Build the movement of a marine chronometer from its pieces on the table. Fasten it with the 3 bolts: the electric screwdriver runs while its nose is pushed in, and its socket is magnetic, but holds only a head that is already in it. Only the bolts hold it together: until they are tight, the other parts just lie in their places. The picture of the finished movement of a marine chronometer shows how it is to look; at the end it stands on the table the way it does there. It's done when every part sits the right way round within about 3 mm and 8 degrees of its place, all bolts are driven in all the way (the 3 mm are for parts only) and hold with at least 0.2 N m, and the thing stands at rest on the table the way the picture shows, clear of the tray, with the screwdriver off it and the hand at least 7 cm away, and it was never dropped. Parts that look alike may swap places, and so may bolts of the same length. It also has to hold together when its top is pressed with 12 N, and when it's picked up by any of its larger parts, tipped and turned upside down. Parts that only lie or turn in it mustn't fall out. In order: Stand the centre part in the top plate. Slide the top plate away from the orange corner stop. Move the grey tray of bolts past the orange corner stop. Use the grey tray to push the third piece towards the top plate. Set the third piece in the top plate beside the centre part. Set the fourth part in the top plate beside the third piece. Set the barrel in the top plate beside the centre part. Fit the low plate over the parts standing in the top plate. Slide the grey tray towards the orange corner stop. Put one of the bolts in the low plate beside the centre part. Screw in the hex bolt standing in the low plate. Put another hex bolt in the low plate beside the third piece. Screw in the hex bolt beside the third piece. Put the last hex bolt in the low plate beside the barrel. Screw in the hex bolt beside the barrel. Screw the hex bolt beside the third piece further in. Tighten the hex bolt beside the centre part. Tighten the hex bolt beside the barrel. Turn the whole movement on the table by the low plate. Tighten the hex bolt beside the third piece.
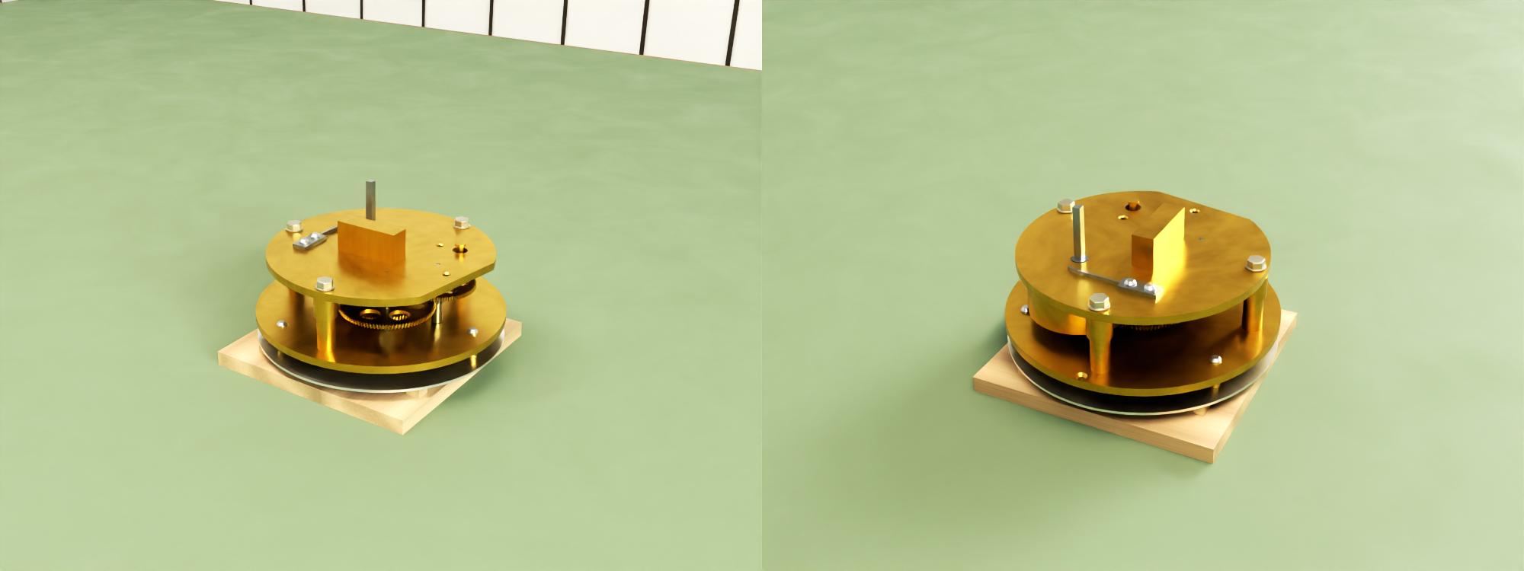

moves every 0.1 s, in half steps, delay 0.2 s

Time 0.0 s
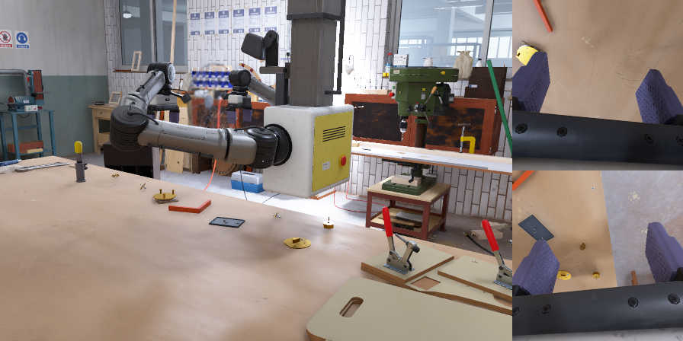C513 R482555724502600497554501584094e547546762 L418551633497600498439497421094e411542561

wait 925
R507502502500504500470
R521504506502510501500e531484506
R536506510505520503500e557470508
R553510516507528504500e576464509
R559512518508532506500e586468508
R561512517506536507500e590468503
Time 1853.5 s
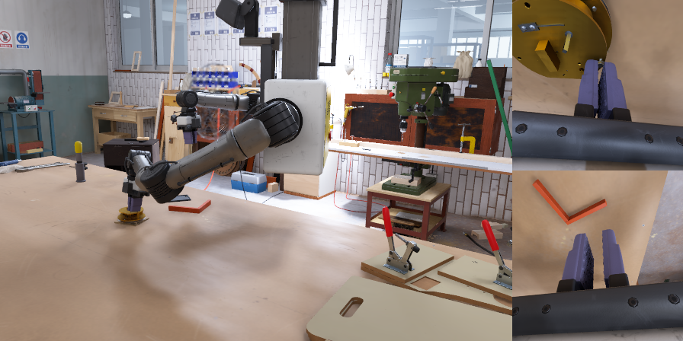C513 R431577711510599493547501588014e502538752 L392627634490598485576498435005e432582569

L501500504
hold
L499500503
L498500501
hold
L499500498500500500514
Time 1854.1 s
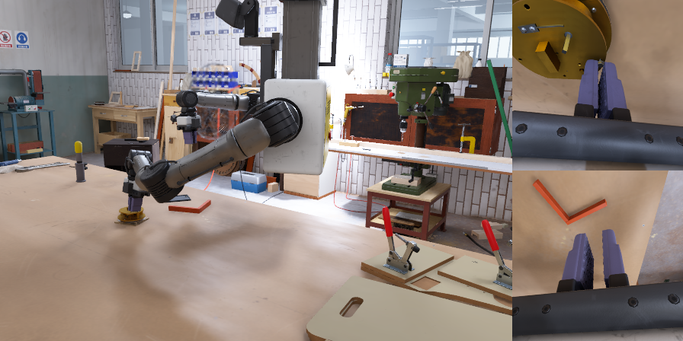C513 R431577711510599493547501588014e502538752 L392627634490598485576497435005e431582569

L499500498500500500506
hold
hold
L500500500500500500497
L500498500
L500496500
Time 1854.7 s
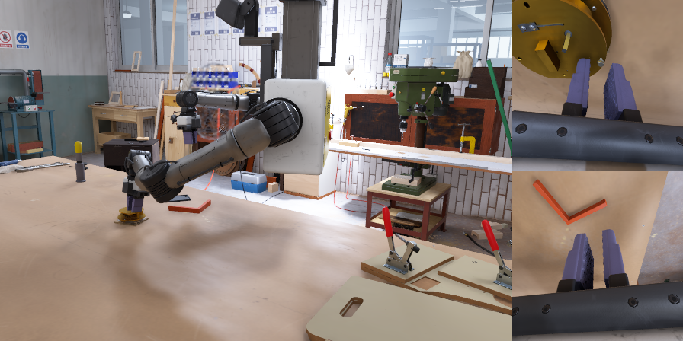C513 R431577711510599493547501588014e502538752 L392627634490598485576497435017e431582569

L500494500
L500494500
L500496500500500500497
hold
hold
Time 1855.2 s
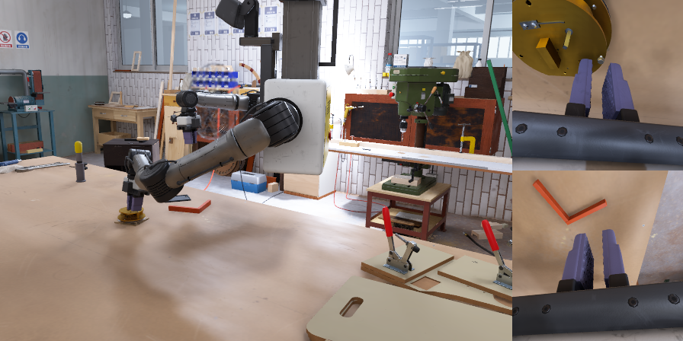C513 R431577711510599493547501588014e502538752 L392626634490598485576497435015e431581569

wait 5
L500500500500500500503
hold
hold
hold
L500500500500500500503
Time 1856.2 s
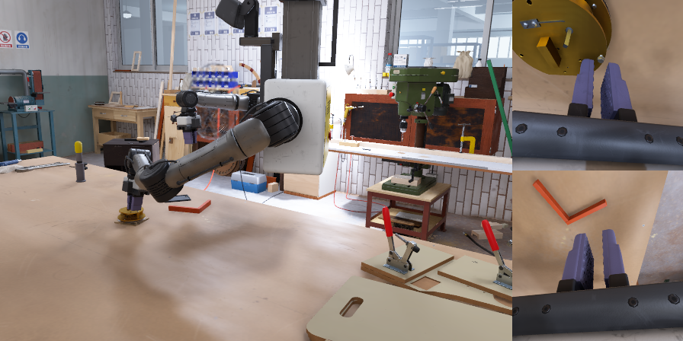C513 R431577711510599493547501588014e502538752 L392626634490598485576497435012e431581569

L500500500500500500497
hold
hold
hold
hold
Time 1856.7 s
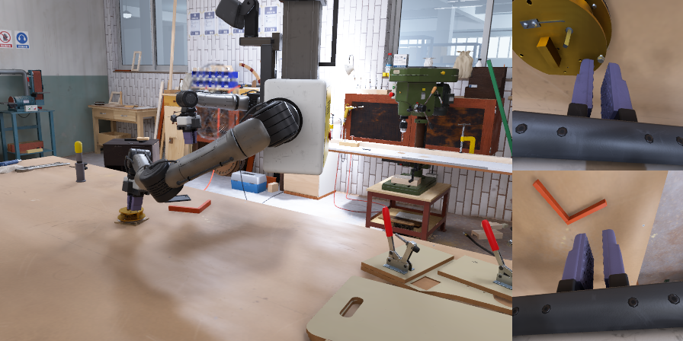C513 R431577711510599493547501588014e502538752 L392626634490598485576497435012e431581569

hold
hold
L500500500500500500503
hold
hold
hold
L500500500500500500497
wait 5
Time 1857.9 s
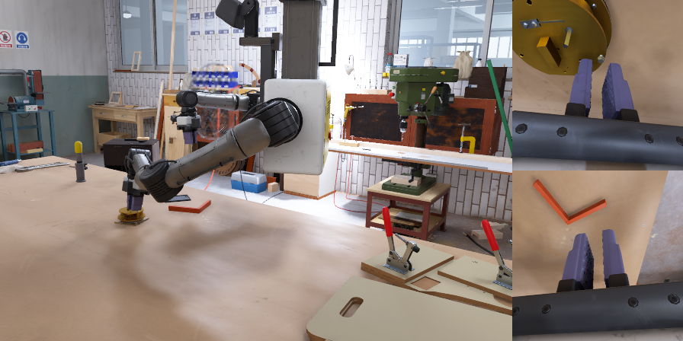C513 R431577711510599493547501588014e502538752 L392626634490598485576497435015e431581569

hold
hold
hold
L500500500500500500503
hold
hold
L500500500500500500497
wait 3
L500500500500500500507
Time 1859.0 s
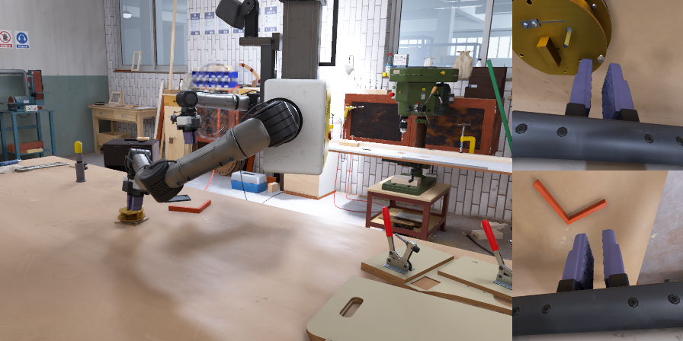C513 R431577711510599493547501588014e502538752 L392626634490598485576497435015e431581569

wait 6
L500500500500500500503
hold
hold
hold
L500500500500500500503
L500500500500500500497
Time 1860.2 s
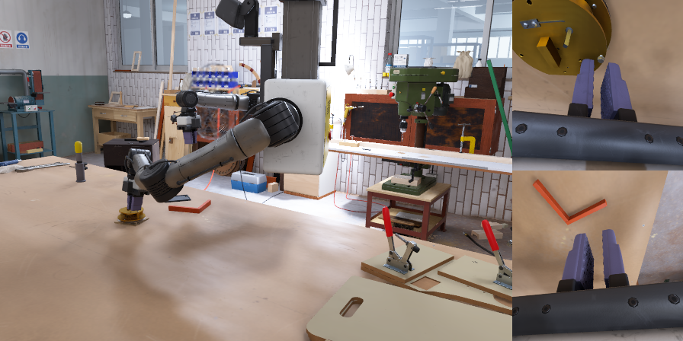C513 R431577711510599493547501588014e502538752 L392626634490598485576497435012e431581569

hold
hold
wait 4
L500500500500500500503
hold
hold
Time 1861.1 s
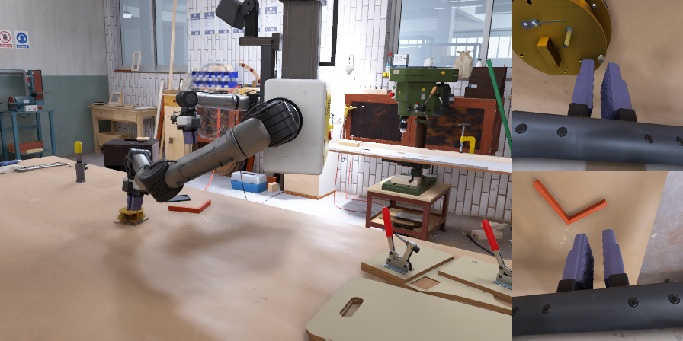C513 R431577711510599493547501588014e502538752 L392626634490598485576497435012e431581569

L500500500500500500497
hold
hold
L500500500500500500496
hold
hold
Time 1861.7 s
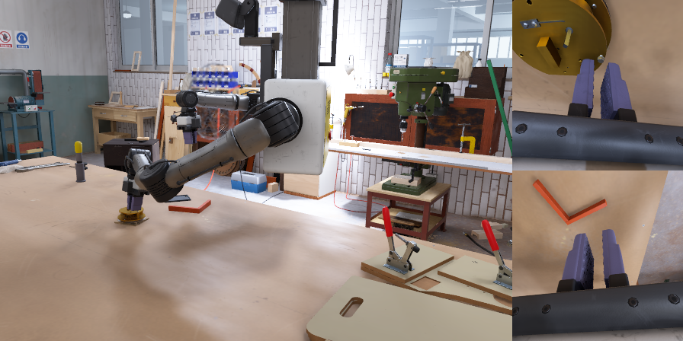C513 R431577711510599493547501588014e502538752 L392626634490598485576497435012e431581569

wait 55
L501496502
L501484502
L505476507503500497505
L512482517509500490500
L522492526514500486500
L524498525516500486500
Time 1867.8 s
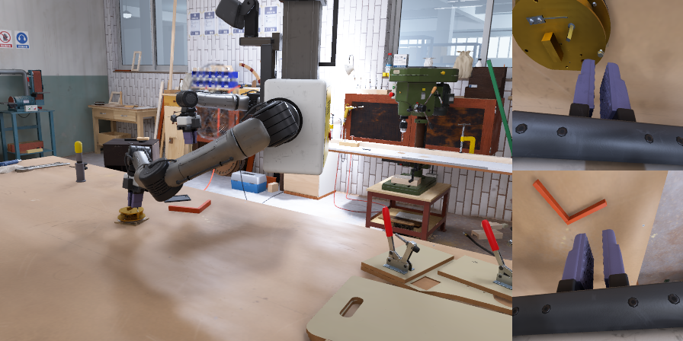C513 R431577711510599493547501588014e502538752 L392623635492599486576497435011e431580569

L518500521513500489500
L508500512506500494500
hold
L500500500
hold
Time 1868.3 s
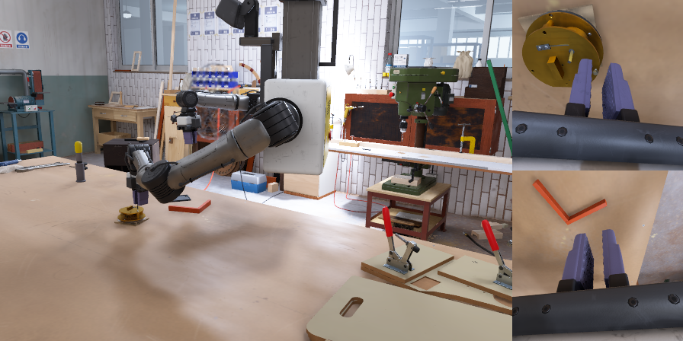C513 R431577711510599493547501588014e502538752 L397622640501600496575496434016e432582570

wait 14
L500500500500500500504
L500506500
L500512500
L500516500
L500516500500500500504
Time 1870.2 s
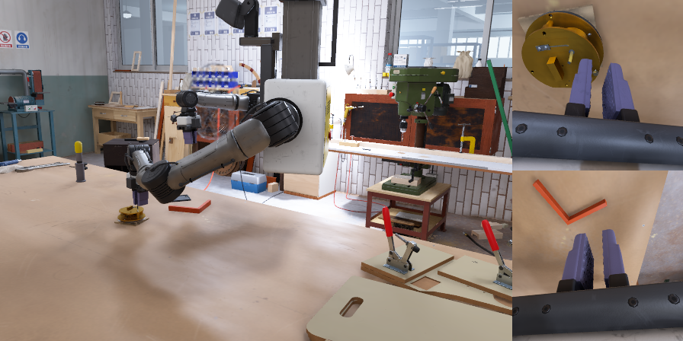C513 R431577711510599493547501588014e502538752 L396623640501600496575496434016e432582570

L500514500502500499504
L500514500502500499504
hold
hold
L500500500
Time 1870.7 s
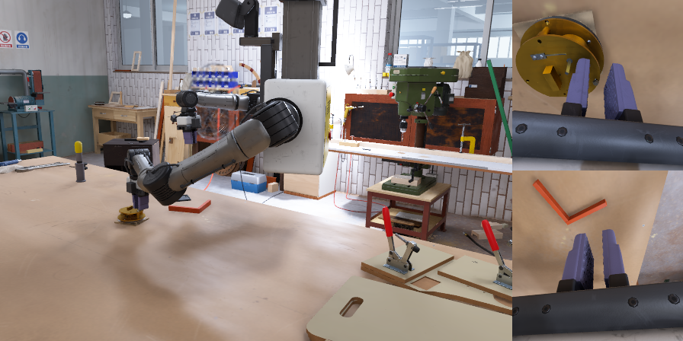C513 R431577711510599493547501588014e502538752 L397627640502600497575497434020e433584570

hold
L500500500500500500503
hold
hold
L500500500500500500494
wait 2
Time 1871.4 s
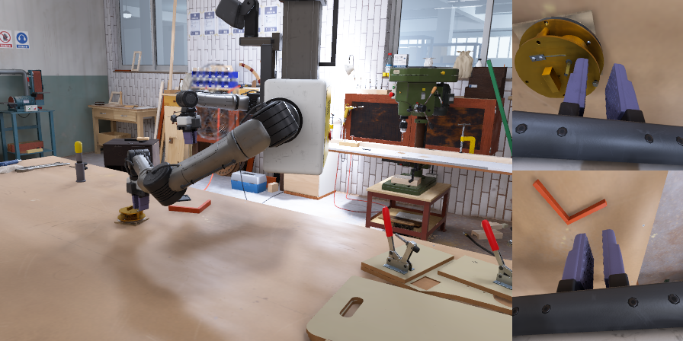C513 R431577711510599493547501588014e502538752 L397627640502600497575497434023e433584570

L500500500500500500504
L500500500500500500515
hold
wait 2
L500500500500500500503
L500500500500500500491
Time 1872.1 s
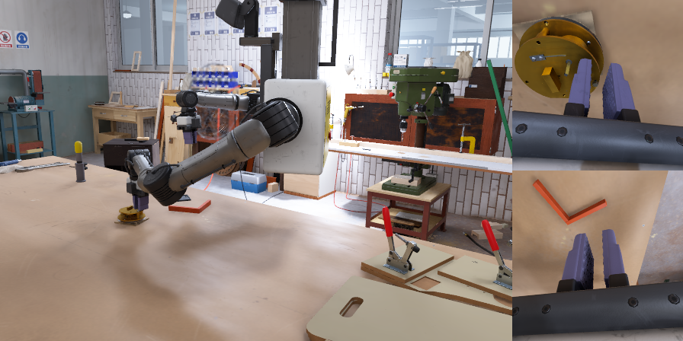C513 R431577711510599493547501588014e502538752 L397627640502600497575497434017e433584570

hold
L500500500498500501497
L500498500498498501497
L500498500500496500497
L499500498500494500497
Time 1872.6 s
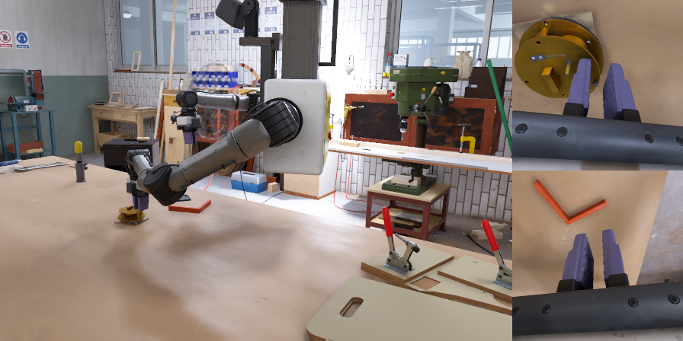C513 R431577711510599493547501588014e502538752 L397627640502600497575497434017e433584570

L497502499500494500497
L498502501
L500504500500500500497
L500506500500500500497
L500504500500500500497
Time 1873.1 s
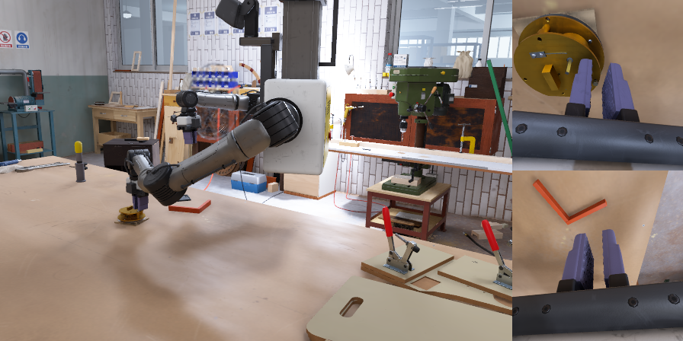C513 R431577711510599493547501588014e502538752 L396627640502600496578496437015e433584571

hold
L500500500500500500497
L500500500500500500497
hold
L500500500500500500497
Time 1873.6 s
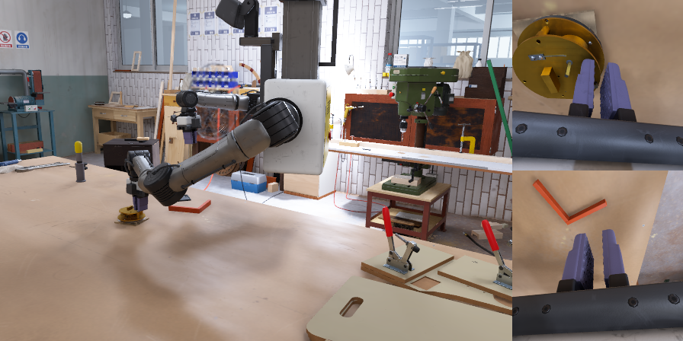C513 R431577711510599493547501588014e502538752 L396628640502600496578496437011e434585571

L500500500500500500497
L500500500500500500497
L500500500500500500497
hold
L500500500500504500500
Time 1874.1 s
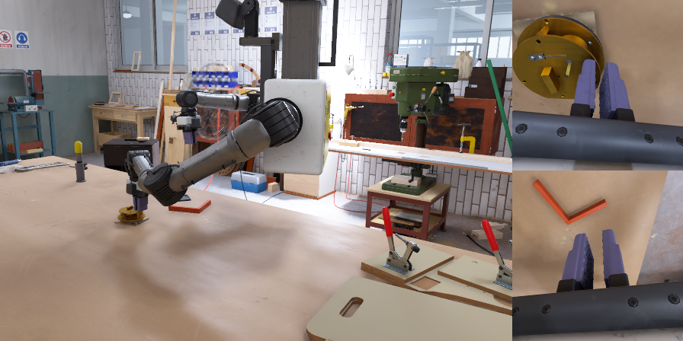C513 R431577711510599493547501588014e502538752 L396628640502600496578496437005e434585571

L501500497500520500500
L505500496501542502507
L506500492501570502500e487486481
L507500489500592500500
L506500487499602498500
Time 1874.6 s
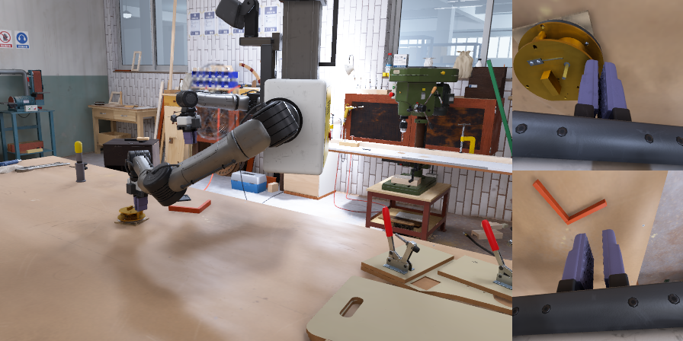C513 R431577711510599493547501588014e502538752 L396628640501600496571497430005e433584570

L504500488500604500500
L500500487500604500500
L498502488500602500500e483478483
L496502489500602500500
L493502487498604501500
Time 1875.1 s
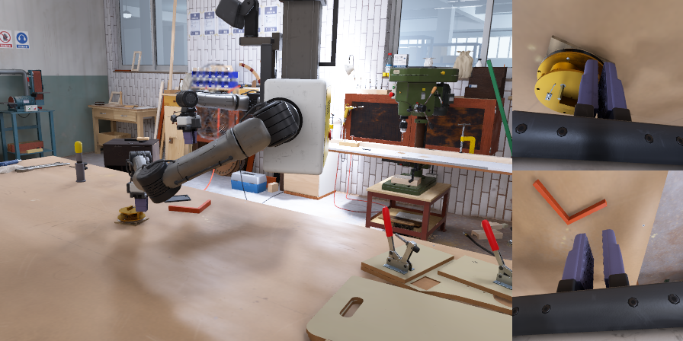C513 R431577711510599493547501588014e502538752 L395628638497600497484497401005e430580564

L490500491498604501500
L489500493500602500500
L487500494500602500500
L486500496500604500500
L487500498500604500500e491476503
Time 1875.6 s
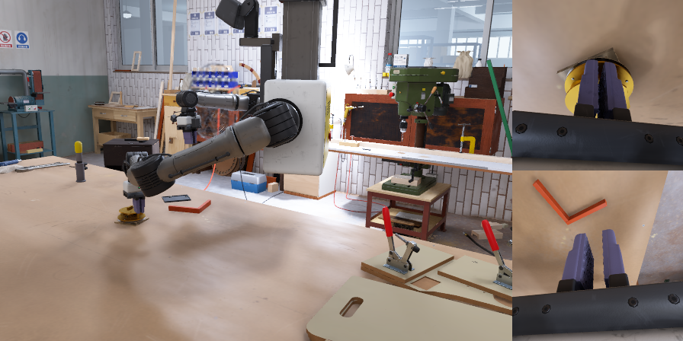C513 R431577711510599493547501588014e502539752 L393628638496600500410496456005e427575561

L488498502500604500500
L487498505500602500500
R500500500 L487498507500604500500
L491500510501604502500
L491500512501600502500
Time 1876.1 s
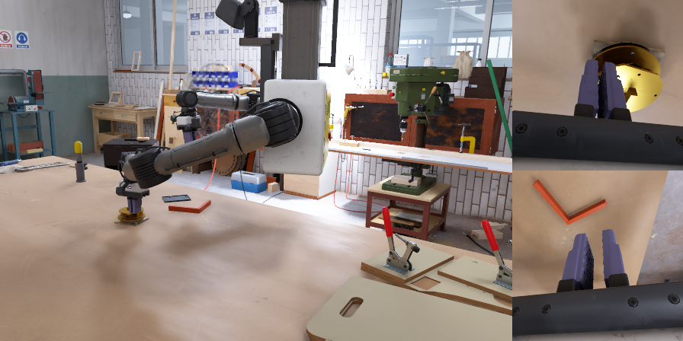C513 R431577711510599493547501588014e502539752 L391628639498600503412497547005e425570562

L494500508500582500500
L498500507500560500514e496488508
L499500504501532502505
hold
L500500500500502500500
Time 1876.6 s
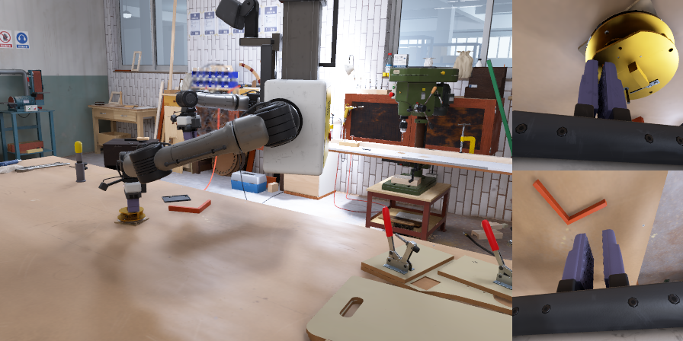C513 R431577711510599493547501588014e502539752 L392628641501600503472497596005e424567566

hold
L500500500
hold
L499496498
L497494499500500500507
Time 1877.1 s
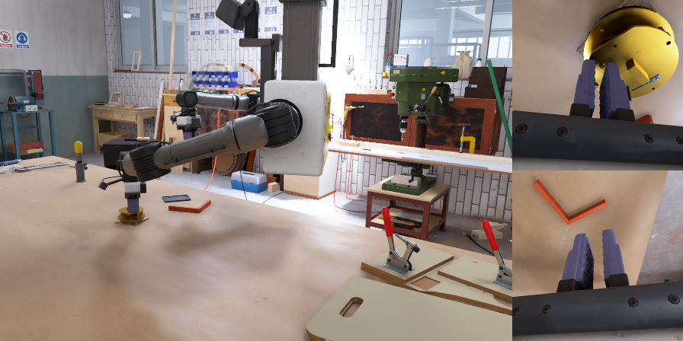C513 R431577711510599493547501588014e502539752 L392628642501600503477497597010e424567566

L498494501
hold
hold
hold
hold
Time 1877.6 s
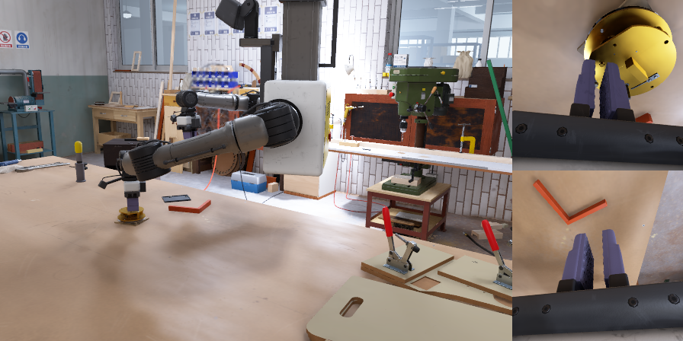C513 R431577711510599493547501588014e502539752 L392627641501600503477497597010e424566566

hold
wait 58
L500500500500498500497
L501500497500484500500
L502500495500464500500
L506500492500436500500
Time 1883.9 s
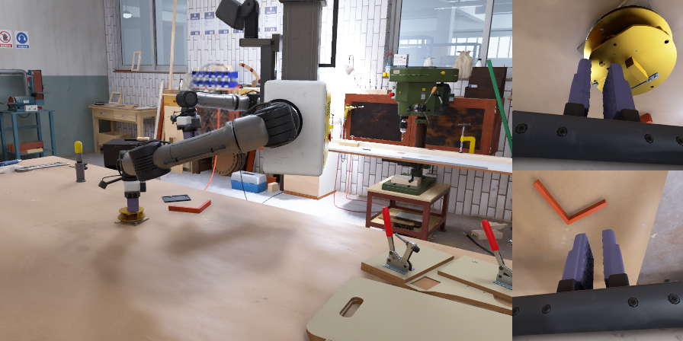C513 R431577711510599493547501588014e502539752 L392627641501600503477497597017e424566566

L507500491500410500500
L509500490498398501497
L511500490500394500500e504510488
L513500493500394500500
L511500496500394500500
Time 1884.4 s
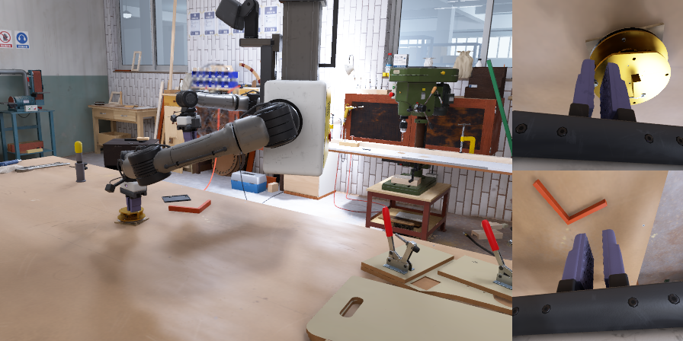C513 R431577711510599493547501588014e502539752 L391627640498600503423497564011e424569563

L513504500500394500500
L513500502500394500500e503516497
L514502504499392498503
L511500507500394500500
L510500511500394500500
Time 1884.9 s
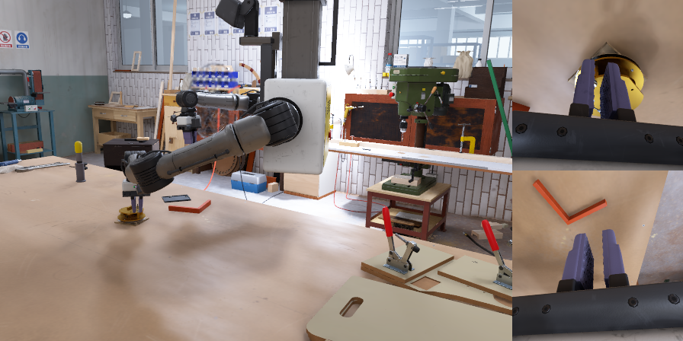C513 R431577711510599493547501588014e502538752 L392627638496600501402496482011e426573561

L509502514500394500497
L507500513500394500500e509516514
L505500513500392500500
L500498511500394500500
L498500513500394500500
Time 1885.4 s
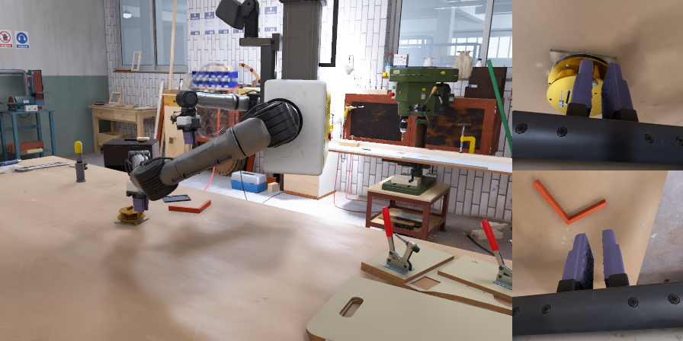C513 R431577711510599493547501588014e502539752 L395627638497600497469496405013e429579563

L496500514500394500500e511514519
L494500513500394500500
L493500509500410500500
L494502506501430502503
L497502503501458502500
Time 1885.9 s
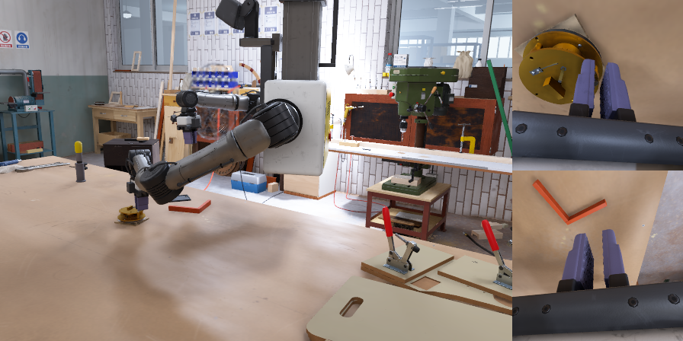C513 R431577711510599493547501588014e502539752 L397627639501600496553497415011e432583569

L500504500
hold
L499504498500500500497
hold
hold
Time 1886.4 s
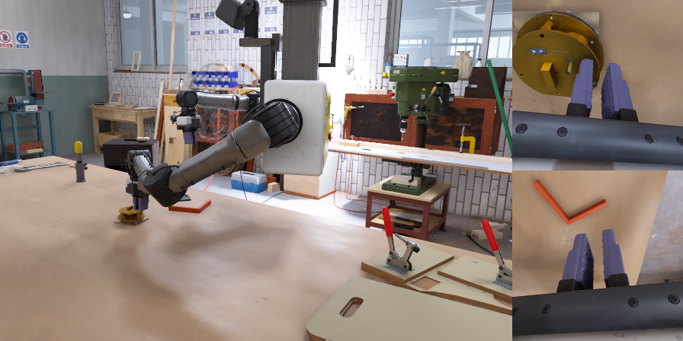C513 R431577711510599493547501588014e502539752 L397628640501600497584497446014e433585570

L500500500500502500497
hold
L500500500500500500497
hold
hold
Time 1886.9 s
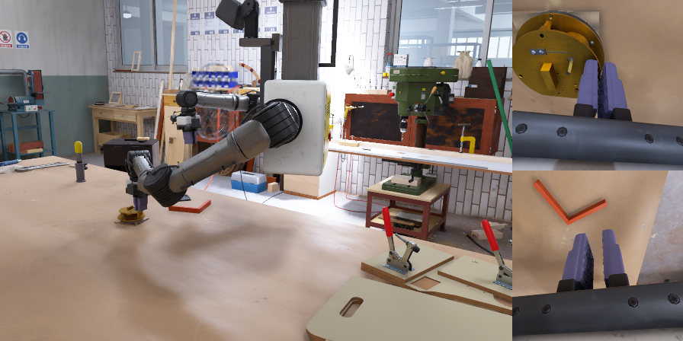C513 R431577711510599493547501588014e502539752 L397628640502600497584497446006e433585570

L500500500500500500507
L502500499500516500500
L503500497500538500500
L504500494500564500500e489486487
L507500491500588500500
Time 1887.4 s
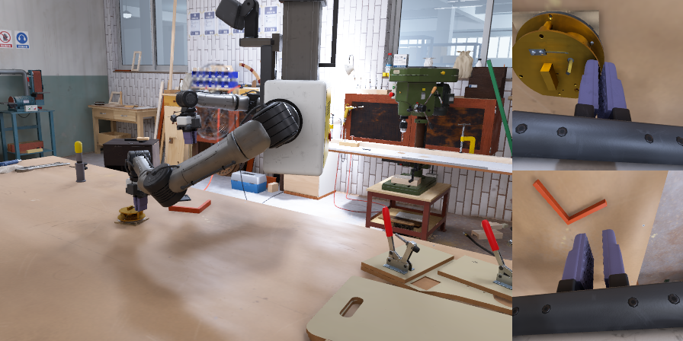C513 R431577711510599493547501588014e502539752 L397628640501600497582497443005e433585570

L506500487500602500500
L504498488500606500500
L502498487498606501500
L500500487498606501500e485476482
L498500488499606498500
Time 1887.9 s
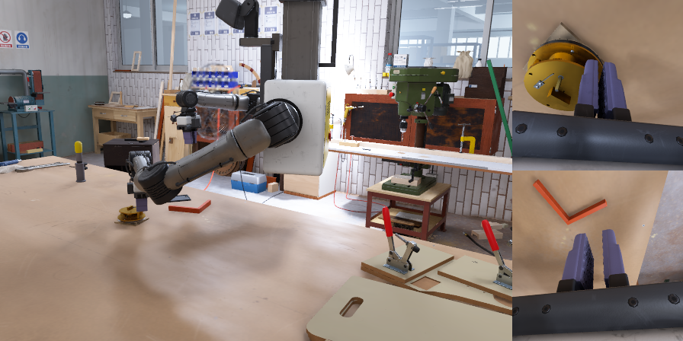C513 R431577711510599493547501588014e502539752 L396628638499600497517497401005e430582565

L495500487499606498500
L494500489500606500500
L492500490500606500500
L489500493500606500500e490476495
L488500496500606500500
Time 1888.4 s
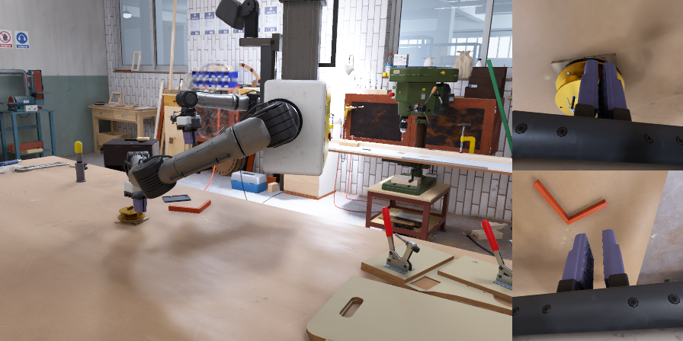C513 R431577711510599493547501588014e502539752 L394628637496600499428496431005e427576561

L487500498500606500500
L485502501500604500500
L486502503500606500500
L487502507500606500500e494480513
L490502508501606502500
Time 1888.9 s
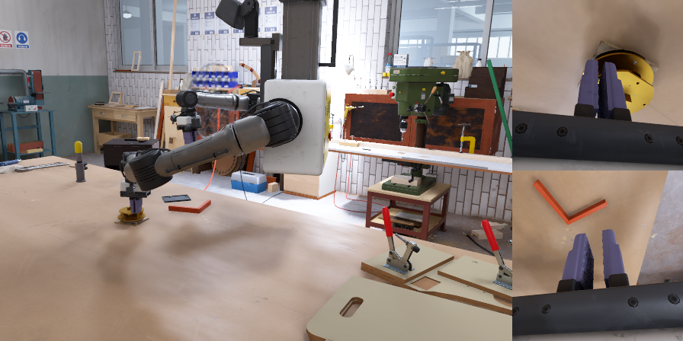C513 R431577711510599493547501588014e502539752 L392628639497600502402497521005e425571562

L491502512501604502500
L495502510500590500500
L497502510500570500514
L498502507500542500505
hold
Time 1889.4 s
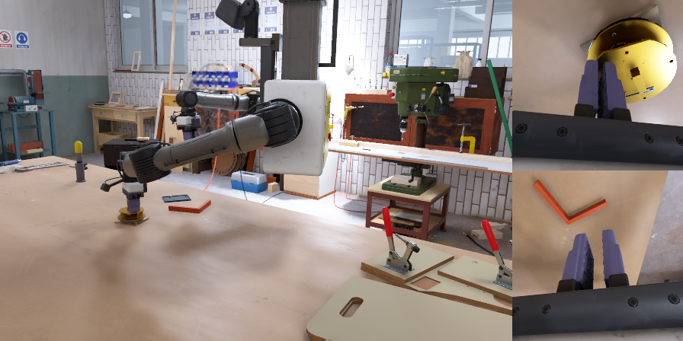C513 R431577711510599493547501588014e502539752 L392628641500600503452497588005e424567565

L500502500501502502500
hold
L500496500
L500494500500500500507
L500494500
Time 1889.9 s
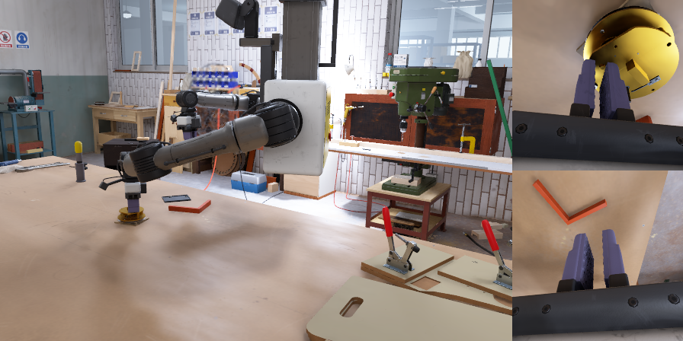C513 R431577711510599493547501588014e502539752 L392628642500600503476497597010e424567566

hold
hold
hold
hold
hold
hold
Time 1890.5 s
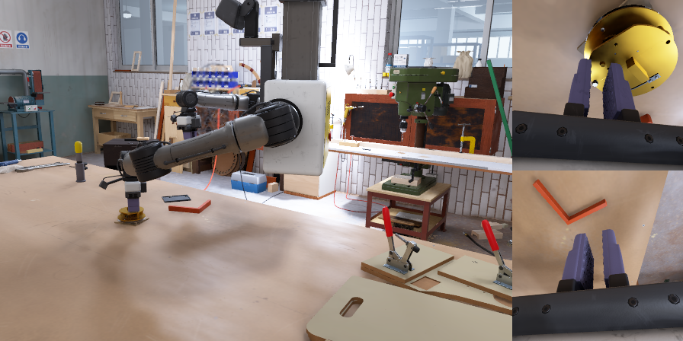C513 R431577711510599493547501588014e502539752 L392627642500600503476497597017e424567566

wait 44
L500500500500500500497
L499500498500486500500
L501500496500464500500
L504500492500434500500e499502490
L507500489500408500497
L509500488500394500497
L511500490499388498497
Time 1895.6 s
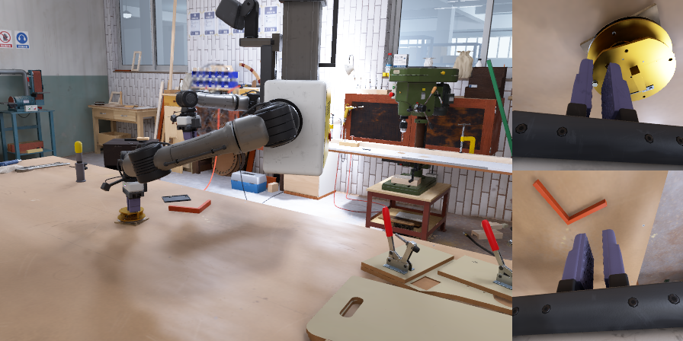C513 R431577711510599493547501588014e502539752 L392627641499600503444497583012e424567565

L513500495502388499500e505514490
L514500497500388500500
L515500499500388500500
L513500502500388500500
L512500504500388500500e507518502
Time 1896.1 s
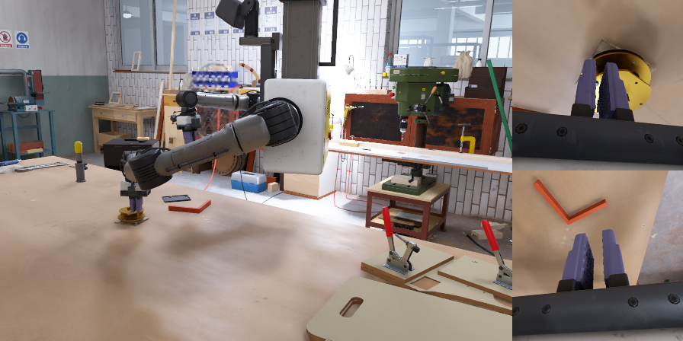C513 R431577711510599493547502588014e502538752 L392627638497600502400496506008e425571561

L512502509500388500500
L508500512500388500500
L507502514500388500500
L505500515500388500500e510518516
L503500514500388500500
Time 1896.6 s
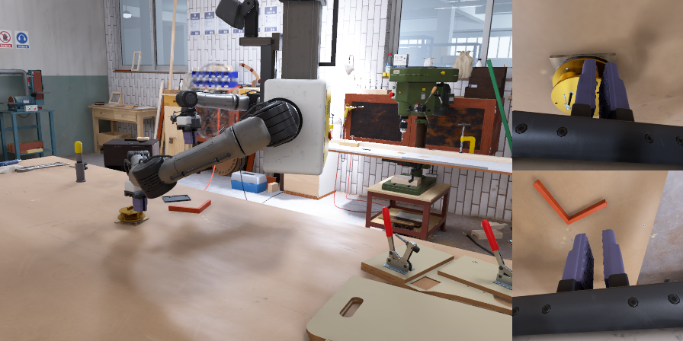C513 R431577711510599493547501588014e502538752 L394627637497600498452496412008e428577562

L498498513500388500500
L498500513500388500500
L496502512500388500500e513514519
L493502511500388500500
L490500508500402500500
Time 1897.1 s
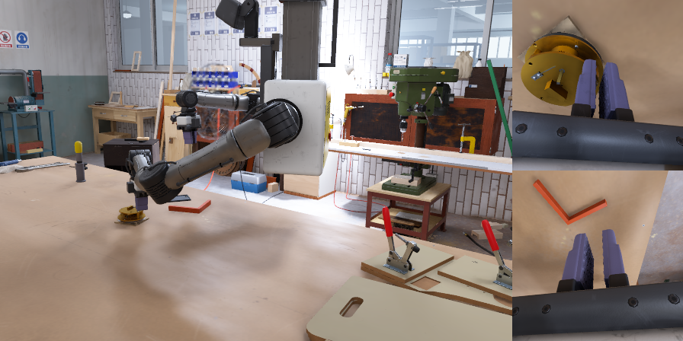C513 R431577711510599493547501588014e502539752 L397627639500600496551497414008e431582567

L491500505501424502500
L494502502501454502500
L498504501
hold
L500502500500500500500
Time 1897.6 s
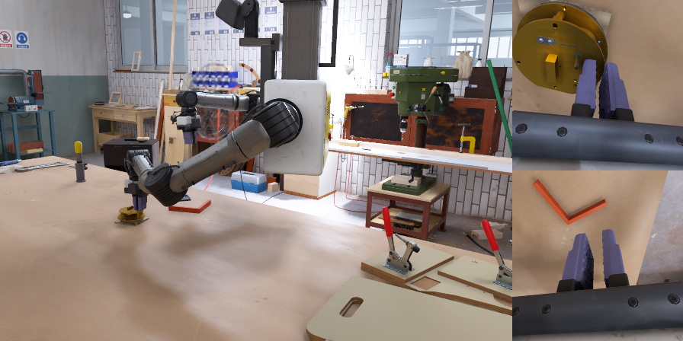C513 R431577711510599493547501588014e502539752 L397628641502600497594497465008e434585571

L500502500
L500502500500500500497
hold
hold
L500500500500500500507
